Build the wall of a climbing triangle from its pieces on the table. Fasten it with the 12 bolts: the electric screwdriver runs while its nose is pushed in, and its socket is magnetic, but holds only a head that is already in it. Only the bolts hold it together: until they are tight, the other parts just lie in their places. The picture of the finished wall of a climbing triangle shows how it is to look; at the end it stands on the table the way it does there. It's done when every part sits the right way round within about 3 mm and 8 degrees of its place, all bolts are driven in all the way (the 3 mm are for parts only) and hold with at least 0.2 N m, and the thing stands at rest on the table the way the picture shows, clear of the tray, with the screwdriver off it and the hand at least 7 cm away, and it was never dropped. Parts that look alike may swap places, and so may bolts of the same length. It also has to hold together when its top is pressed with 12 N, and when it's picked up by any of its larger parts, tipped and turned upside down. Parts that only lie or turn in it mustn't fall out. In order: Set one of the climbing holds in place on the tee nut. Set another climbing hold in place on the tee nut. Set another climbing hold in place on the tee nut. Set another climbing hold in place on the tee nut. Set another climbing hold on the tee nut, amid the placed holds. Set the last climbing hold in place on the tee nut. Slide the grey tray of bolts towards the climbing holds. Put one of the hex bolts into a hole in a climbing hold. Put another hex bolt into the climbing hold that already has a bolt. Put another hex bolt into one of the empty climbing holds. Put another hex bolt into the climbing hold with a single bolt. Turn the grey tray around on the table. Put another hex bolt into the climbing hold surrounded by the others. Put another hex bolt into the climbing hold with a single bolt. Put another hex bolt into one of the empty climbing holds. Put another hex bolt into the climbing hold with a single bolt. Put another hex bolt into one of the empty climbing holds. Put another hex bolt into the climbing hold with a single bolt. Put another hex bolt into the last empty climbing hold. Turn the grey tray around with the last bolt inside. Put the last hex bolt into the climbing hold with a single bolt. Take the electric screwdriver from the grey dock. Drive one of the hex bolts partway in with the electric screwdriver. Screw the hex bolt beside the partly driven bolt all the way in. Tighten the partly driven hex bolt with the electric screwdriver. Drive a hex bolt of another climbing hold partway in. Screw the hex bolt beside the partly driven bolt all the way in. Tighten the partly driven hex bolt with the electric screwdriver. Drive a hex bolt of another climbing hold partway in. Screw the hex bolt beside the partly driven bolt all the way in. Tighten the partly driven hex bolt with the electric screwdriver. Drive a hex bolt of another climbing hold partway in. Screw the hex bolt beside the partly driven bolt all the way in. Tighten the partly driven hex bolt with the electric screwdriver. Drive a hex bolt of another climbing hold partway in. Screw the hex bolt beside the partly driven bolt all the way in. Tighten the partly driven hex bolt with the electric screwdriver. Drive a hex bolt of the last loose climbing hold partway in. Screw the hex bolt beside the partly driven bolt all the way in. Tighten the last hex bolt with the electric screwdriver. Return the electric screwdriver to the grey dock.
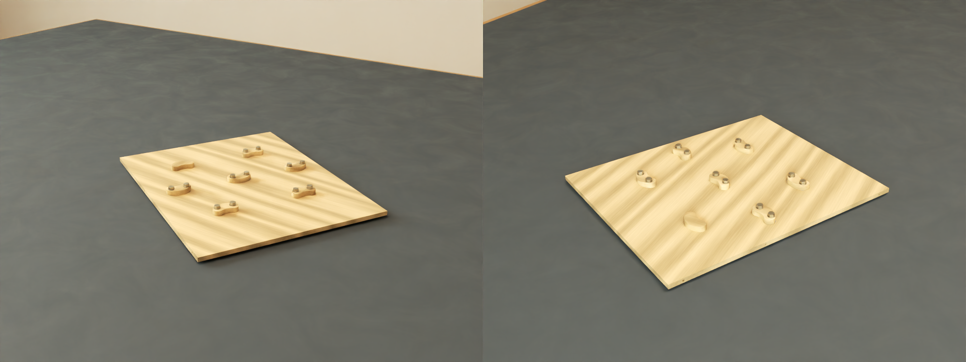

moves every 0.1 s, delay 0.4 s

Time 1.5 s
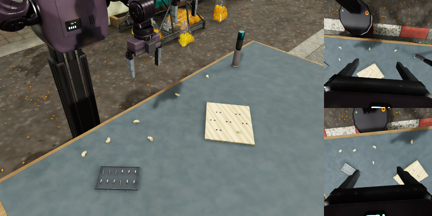C540 R483625453500600500573500568110e411529436 L523606530500600500573500568110e482529593

R498499500 L498499500
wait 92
L499500501
L499501502499500500500
L499503503498500501500
L498505503497500501500
L498506503495500501500
L498508504495500502500e504516512
L498511504495500503500
R499500500 L497513501494501503500e505521513
L495515499493502503500e506525514
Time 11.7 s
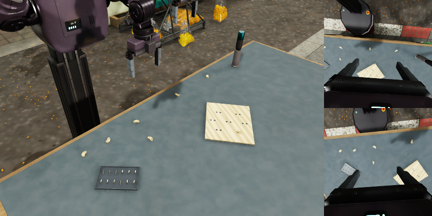C540 R483625453500600500573500568110e411529436 L524608531499600497573503568110e482531595

L493517496492504504500e508527513
L492519493492505504500e509529511
L490521489492506504500e511531508
L487521485491508504500e513533506
L485520480491509504500e516533503
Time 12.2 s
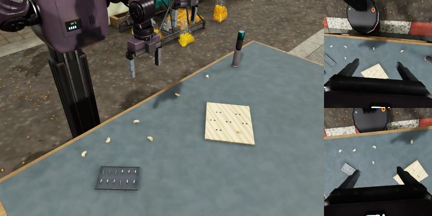C540 R483625453500600500573500568110e411529436 L523615532493599486574515566110e483542603

L483520476492511503500e518533498
L481519474493513502500e520532494
L479517472493514502500e521531490
L478515470493516501500e522526486
L476514470494517499500
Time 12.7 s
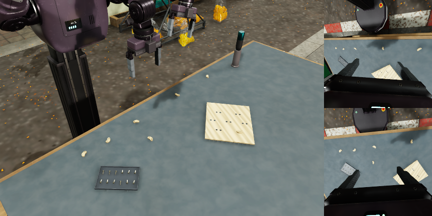C540 R483625453500600500573500568110e411529436 L517627524481593470581532550110e491562607

L476511471495518498500e523518479
L476510473497519497500
L477508476498519495500e523509473
L479507480498519494500e520500474
Re502502501 L482507484499519493500e518496474
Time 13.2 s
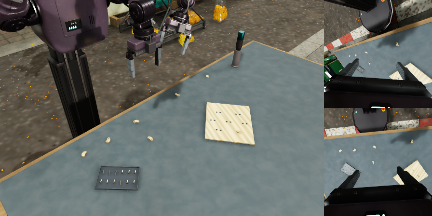C540 R483625453500600500573500568110e411529436 L507636509471589466590538522110e500574602

L485508488501518492500
L487503490502520490500e518484469
L491503493503520488500e516476469
L497506497503516489500e510480475
L500505501503514490500e507482480
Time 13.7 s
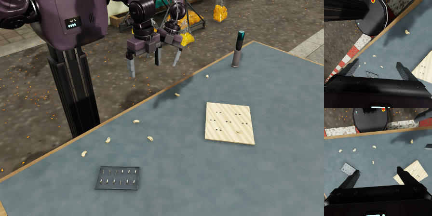C540 R483626453500600500573500568110e412528436 L496642497467591473594531489110e511578589

L503503503504512490500e505480481
L506502505504510490500e503481483
L507501505504509491500e501482486
L508500505504508492500e500482487
L508500505503506492500e499485489
